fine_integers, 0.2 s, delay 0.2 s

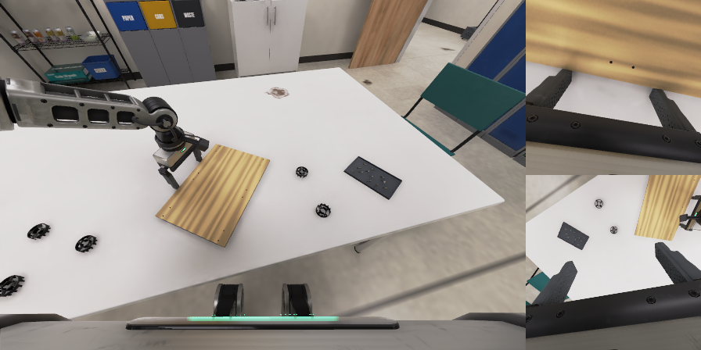R 389 -109 479, 0 0 -100, 0 100 0, 110. L 470 240 13, 2 3 -100, -92 38 -1, 110. Base. Head 0 52. Camera 116 2 449, 61 0 -79, 0 -100 0
38897,-10936,47902,57,31407,-5,11000,46980,23970,1301,-17271,25797,201,10953,0,0,0,-16,9080

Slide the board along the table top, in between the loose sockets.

38808,-11116,47911,85,31383,32,11000,45730,22339,1302,-17446,26169,67,11000,-1,-3,0,-3,9060
